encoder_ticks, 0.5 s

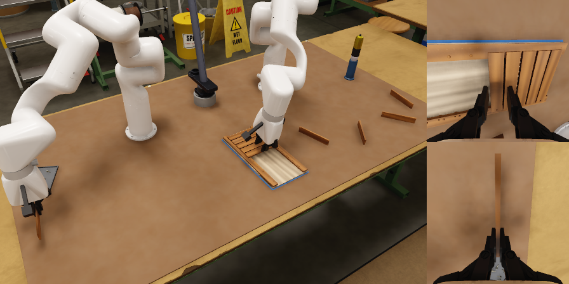R joints -18 28 -43 118 26 44 -69, 331 -765 69, 0 -1 -100, -13 -99 1, 5. L joints 36 25 3 113 9 53 -56, 424 3 56, -23 -1 -97, -97 -2 23, 31. Camera 1213 -668 900, -67 39 -64, 51 86 -1
1847,2361,1564,3386,2349,2550,1262,5,2453,2329,2086,3336,2149,2649,1407,31

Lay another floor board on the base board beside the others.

1846,2358,1561,3378,2343,2566,1265,0,2453,2328,2086,3336,2149,2649,1407,31
